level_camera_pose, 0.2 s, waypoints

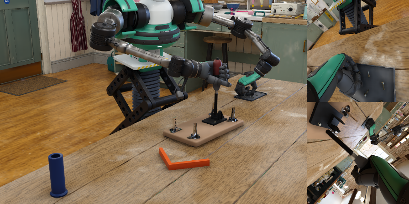R 289 393 1460, 93 11 -36, 33 23 92, 0, tips 35 62 103, 20 36 70, 6 35 71, -9 30 67, -21 29 66. L 434 596 1905, 2 100 7, 100 -1 -7, 0, tips 17 -36 105, 18 -58 107, 6 -43 71, -10 -40 63, -21 -39 57. Base. Camera 594, 0 31 95, 100 1 0
R572598615593511464533523592000t500500500i500500500m500500500r500500500l500500500 L609649726502600507600499493000t500500500i500500500m500500500r500500500l500500500 B500500500

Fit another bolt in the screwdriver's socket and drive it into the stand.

R572598615593512464533523592000t500503499i501508488m499507485r499510482l499510480 Lt500496500i500504500m500499494r500499495l500498496 B500501500
